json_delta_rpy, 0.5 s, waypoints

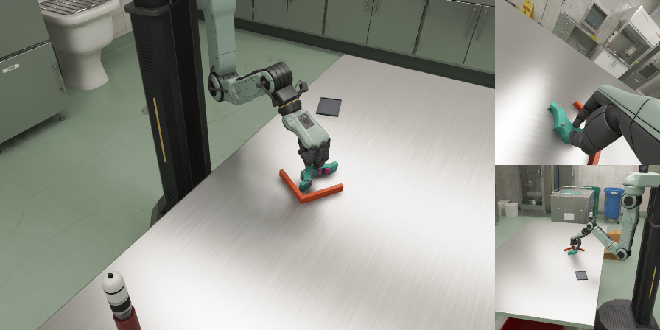R 470 -219 803, 4 -2 -100, 91 -42 4, 0, tips 20 43 147, 22 69 148, 8 54 76, -13 52 68. Base. Camera 694 -1130 1542, -33 71 -63, 91 41 -1

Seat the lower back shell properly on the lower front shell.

{"arm": {"position": {"x": -0.7, "y": 1.0, "z": -2.5}, "rotation": {"roll": 0.2, "pitch": 0.4, "yaw": 0.1}, "thumb": {"thumb_x": 0.2, "thumb_y": 4.8, "thumb_z": -1.2}, "index": {"index_x": 0.5, "index_y": -4.6, "index_z": -0.9}, "middle": {"middle_x": -0.3, "middle_y": -0.5, "middle_z": 0.6}, "ring": {"ring_x": 0.0, "ring_y": 0.1, "ring_z": 0.0}}}
